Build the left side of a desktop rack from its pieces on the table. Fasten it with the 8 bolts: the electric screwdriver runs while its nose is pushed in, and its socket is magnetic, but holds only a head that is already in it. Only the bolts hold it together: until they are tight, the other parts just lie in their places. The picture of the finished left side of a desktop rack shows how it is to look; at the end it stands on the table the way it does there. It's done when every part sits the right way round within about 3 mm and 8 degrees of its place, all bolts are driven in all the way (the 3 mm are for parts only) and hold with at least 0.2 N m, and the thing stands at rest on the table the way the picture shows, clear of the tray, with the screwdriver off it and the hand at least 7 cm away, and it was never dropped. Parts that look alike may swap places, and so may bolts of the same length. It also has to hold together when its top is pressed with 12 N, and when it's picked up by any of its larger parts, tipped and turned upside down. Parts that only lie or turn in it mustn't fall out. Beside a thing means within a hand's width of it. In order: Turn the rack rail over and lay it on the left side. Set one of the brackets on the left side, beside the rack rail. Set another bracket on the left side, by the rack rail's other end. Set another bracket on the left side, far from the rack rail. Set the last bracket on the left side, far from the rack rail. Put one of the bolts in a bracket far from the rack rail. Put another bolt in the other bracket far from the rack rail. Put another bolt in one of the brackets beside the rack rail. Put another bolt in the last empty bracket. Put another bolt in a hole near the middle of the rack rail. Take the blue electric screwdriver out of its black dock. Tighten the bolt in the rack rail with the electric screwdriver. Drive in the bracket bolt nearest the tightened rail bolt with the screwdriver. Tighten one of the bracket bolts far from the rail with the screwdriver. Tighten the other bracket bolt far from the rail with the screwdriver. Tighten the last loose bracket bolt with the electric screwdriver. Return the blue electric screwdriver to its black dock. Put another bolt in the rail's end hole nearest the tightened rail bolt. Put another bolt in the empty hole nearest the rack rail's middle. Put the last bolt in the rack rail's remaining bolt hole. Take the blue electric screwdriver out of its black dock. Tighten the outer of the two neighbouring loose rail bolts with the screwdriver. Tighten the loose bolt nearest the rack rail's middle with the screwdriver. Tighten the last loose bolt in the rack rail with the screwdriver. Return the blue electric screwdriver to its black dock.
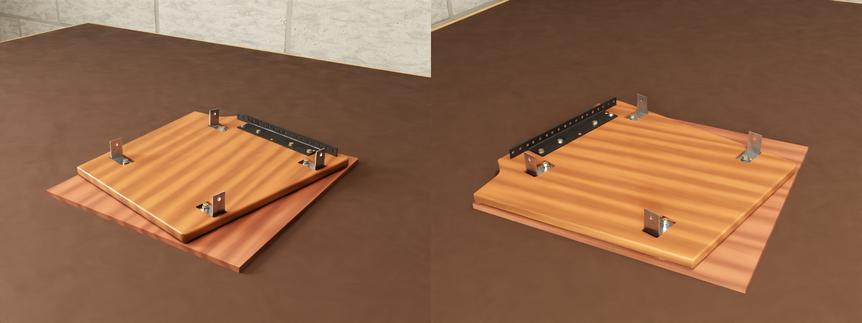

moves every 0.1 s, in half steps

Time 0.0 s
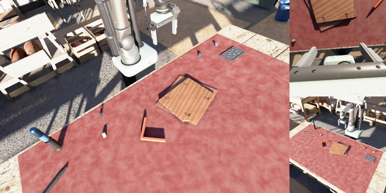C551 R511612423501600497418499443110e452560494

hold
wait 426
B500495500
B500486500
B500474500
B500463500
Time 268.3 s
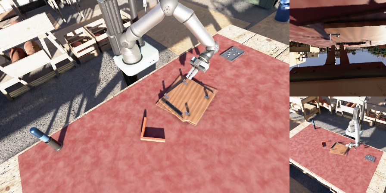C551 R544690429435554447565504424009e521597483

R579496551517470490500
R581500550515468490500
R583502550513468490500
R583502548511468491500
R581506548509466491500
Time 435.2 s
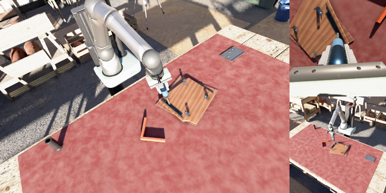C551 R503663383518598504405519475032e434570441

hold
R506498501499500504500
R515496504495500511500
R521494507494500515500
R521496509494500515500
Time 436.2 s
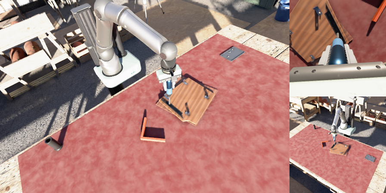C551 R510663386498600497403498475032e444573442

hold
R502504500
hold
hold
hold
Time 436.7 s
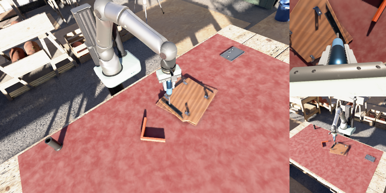C551 R510663386498600497403498475032e444573442

hold
hold
hold
hold
hold
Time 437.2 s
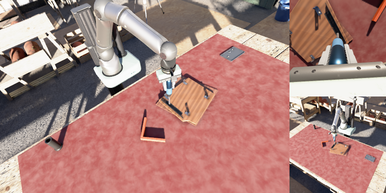C551 R510663386498600497403498475032e444573442

hold
R500502500
hold
hold
hold
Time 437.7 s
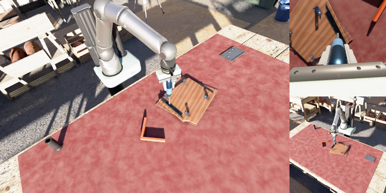C551 R509663386499600497403498475032e444573442

hold
hold
hold
hold
hold
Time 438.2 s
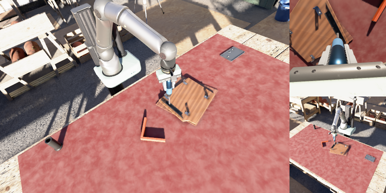C551 R509663386499600497403498475032e444573442

hold
hold
hold
hold
hold
hold
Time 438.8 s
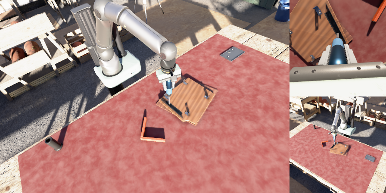C551 R509663386499600497403498475032e444573442

hold
hold
hold
hold
hold
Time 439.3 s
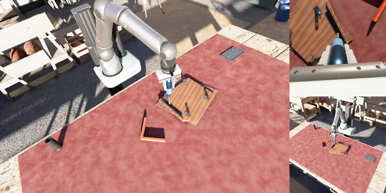C551 R509663386499600497403498475032e444573442

hold
hold
hold
hold
hold
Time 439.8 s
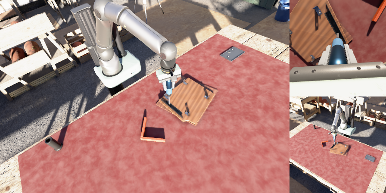C551 R509663386499600497403498475032e444573442

hold
hold
hold
hold
hold
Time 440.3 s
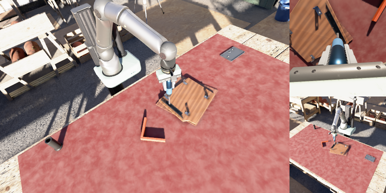C551 R509663386499600497403498475032e444573442

hold
hold
hold
hold
hold
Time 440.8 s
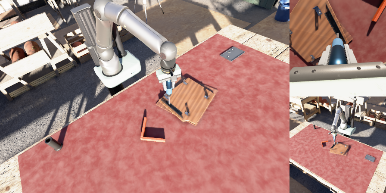C551 R509663386499600497403498475032e444573442

hold
hold
hold
hold
hold
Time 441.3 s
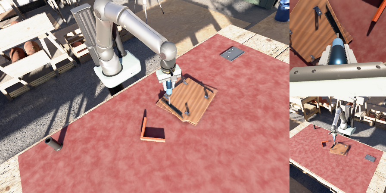C551 R509663386499600497403498475032e444573442

hold
hold
hold
hold
hold
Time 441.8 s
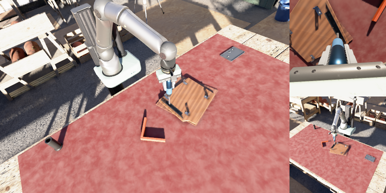C551 R509663386499600497403498475032e444573442

hold
hold
hold
hold
hold
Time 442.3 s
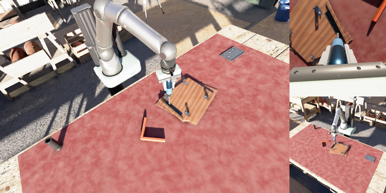C551 R509663386499600497403498475032e444573442

hold
hold
hold
hold
hold
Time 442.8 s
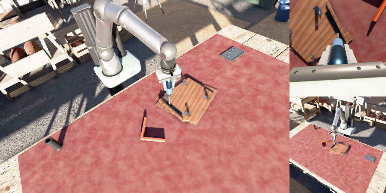C551 R509663386499600497403498475032e444573442

hold
hold
hold
hold
hold
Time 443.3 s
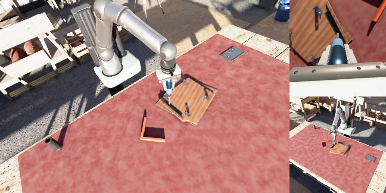C551 R509663386499600497403498475032e444573442

hold
R502500500
R500496500
R500486498
R500476498
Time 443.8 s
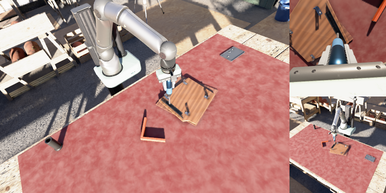C551 R510662386499600497403499475032e443573442

R503474496
R503480492
R503488492
R501494494
hold
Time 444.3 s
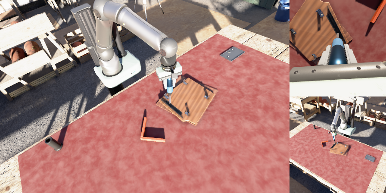C551 R510658384499600497403499475032e443573442

hold
R500498500
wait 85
R498498500500500498500
R488500501499500492500
R476504505500500486500
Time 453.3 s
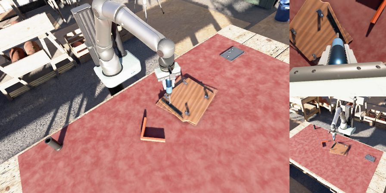C551 R509658384504600497403503475032e442572443

R470504506499500480500
R468506506499500480500
R467506506499500480500
R470508504499500480500
R476508503500500482500
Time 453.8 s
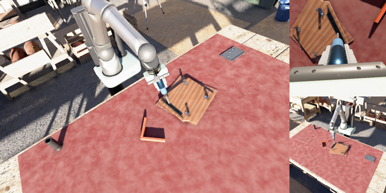C551 R500660385523597496406521475032e431567448

R482508504500500486500
R490508503
R496506500
R498504500
hold
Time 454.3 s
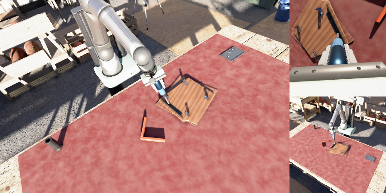C551 R499662386527596496407525475032e428566449

R500498500500500498500
hold
hold
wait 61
R500500502
R502502502
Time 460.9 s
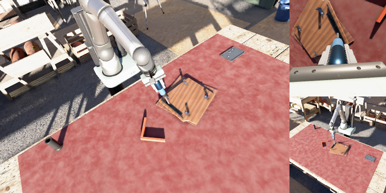C551 R499663386528596496407526475032e428566449

R502502502
R502502500
R502502500
R502502500
R500500500
